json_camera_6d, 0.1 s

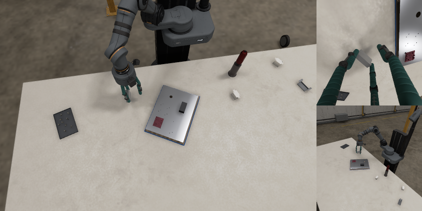R -136 -62 1051, 10 49 86, 99 -16 -2, 69. Base. Camera 1002, -2 -40 -92
{"arm": {"position": [-0.136, -0.062, 1.051], "rotation": [-0.129, -0.855, 0.503, 0.987, -0.161, -0.020], "gripper": 0.069}, "base": [0.000, 0.000, 0.000]}

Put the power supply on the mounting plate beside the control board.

{"arm": {"position": [-0.099, -0.037, 1.026], "rotation": [-0.013, -0.821, 0.571, 0.949, -0.190, -0.251], "gripper": 0.062}, "base": [0.000, 0.000, 0.000]}
